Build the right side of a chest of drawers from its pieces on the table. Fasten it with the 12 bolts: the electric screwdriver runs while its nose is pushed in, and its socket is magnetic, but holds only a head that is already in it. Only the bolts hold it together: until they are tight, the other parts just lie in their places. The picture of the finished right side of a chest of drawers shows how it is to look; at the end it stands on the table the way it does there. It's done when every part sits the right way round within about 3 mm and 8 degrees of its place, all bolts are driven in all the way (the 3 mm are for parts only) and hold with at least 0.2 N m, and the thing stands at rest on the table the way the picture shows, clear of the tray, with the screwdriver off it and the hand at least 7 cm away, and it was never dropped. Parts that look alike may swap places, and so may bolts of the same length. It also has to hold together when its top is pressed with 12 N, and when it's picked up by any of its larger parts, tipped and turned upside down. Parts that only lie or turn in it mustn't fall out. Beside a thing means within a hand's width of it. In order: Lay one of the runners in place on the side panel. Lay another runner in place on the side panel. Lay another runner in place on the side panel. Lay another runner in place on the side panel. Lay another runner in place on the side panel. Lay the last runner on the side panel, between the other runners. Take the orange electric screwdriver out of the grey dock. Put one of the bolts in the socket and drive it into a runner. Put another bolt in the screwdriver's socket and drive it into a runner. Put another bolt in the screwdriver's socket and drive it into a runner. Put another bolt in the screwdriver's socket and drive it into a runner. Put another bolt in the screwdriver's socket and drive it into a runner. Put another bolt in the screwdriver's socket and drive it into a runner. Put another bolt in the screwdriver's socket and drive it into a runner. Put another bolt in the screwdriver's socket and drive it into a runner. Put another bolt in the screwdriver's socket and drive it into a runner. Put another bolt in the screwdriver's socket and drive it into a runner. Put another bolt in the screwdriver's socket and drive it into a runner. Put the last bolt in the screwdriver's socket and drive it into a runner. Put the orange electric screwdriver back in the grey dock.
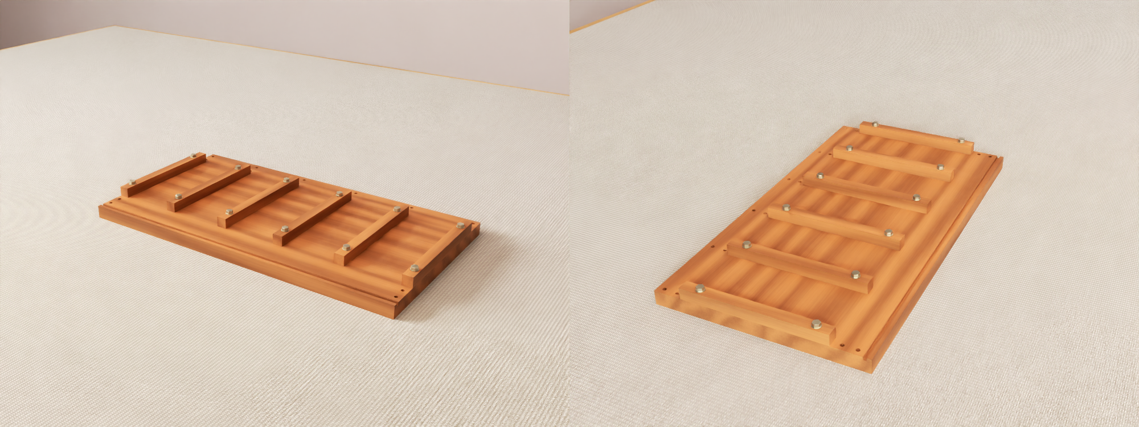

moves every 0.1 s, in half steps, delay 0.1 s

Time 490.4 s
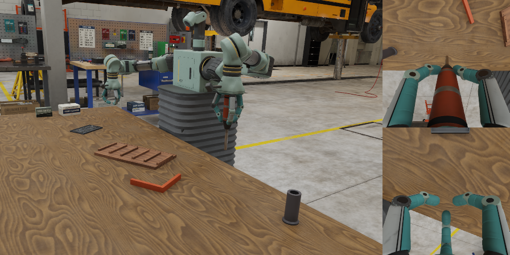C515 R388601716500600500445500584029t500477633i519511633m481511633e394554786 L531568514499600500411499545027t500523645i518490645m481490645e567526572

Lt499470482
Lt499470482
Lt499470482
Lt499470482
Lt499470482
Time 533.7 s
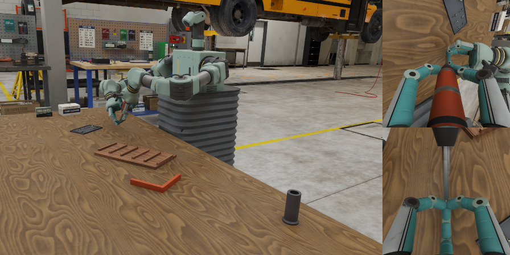C515 R406618673537574444407534484000t500492632i506504632m493504631e400583774 L417594656464577553422444528027t500523645i518491645m481490645e490553578

Ri494496495m506496496 L502498502491518513500t498471484
Rt500504497 L502498500486530521500t498471484m536524466
Rm507496496 L504498500484538527500t498471484
Rt500504497 L504498500481542530500t498471483
L502498500479544532500t498471483m537524465
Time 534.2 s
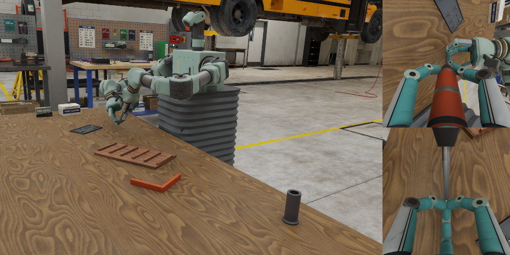C515 R406618673537574444407534484000t500493632i506505632m493504631e400583774 L417594656464577553433439543027t500523645i518491645m481490645e490552578

L502496500479542530500t498471483
L502498500482538527500t498471484
L502498502495512508500t498471483m536524466
L502498502509480485500t498471483e496502502
L502496502523450464500t498471484
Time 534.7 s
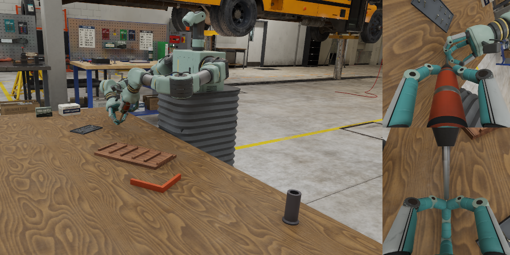C515 R406618673537574444407534484000t500493632i506505632m493504632e400583774 L417594656464577553456436563027t500523645i518491645m481490645e490550578

L504496502530434454500t498471483m537524465
Ri495496496m505497496 L504496502530432452500t498471483
L504496502530438454500t498471484m536524466
Rt500503499i496497498m503498498 L502496502526444460500t498471484
L502496502523450464500t498471483m537524465
